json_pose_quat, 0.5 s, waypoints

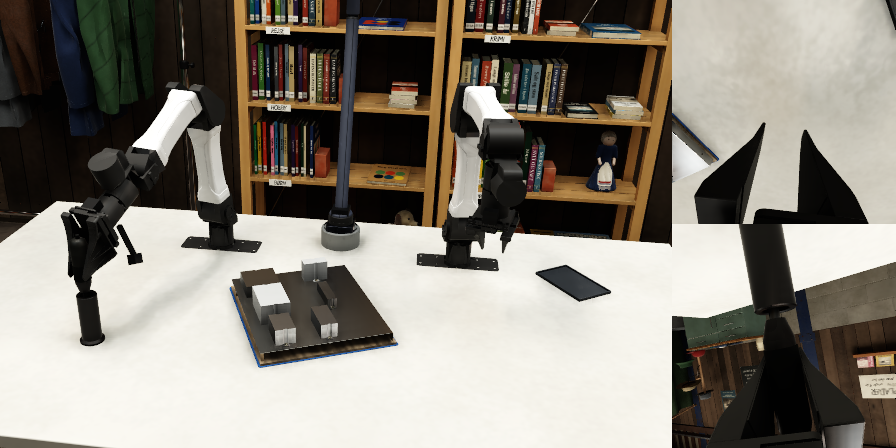R 543 -431 152, 87 -24 -43, 27 96 -1, 32. L 280 360 152, 0 -1 -100, 26 97 -1, 40. Camera 1689 208 791, -91 -12 -40, -14 99 2
{"right": {"position": [0.543, -0.431, 0.152], "rotation": [0.529, 0.113, 0.838, -0.074], "gripper": 0.032}, "left": {"position": [0.280, 0.360, 0.152], "rotation": [0.000, 0.130, 0.992, -0.004], "gripper": 0.040}}

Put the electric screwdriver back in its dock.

{"right": {"position": [0.542, -0.430, 0.148], "rotation": [0.528, 0.112, 0.838, -0.074], "gripper": 0.022}, "left": {"rotation": [0.000, 0.130, 0.991, -0.005]}}
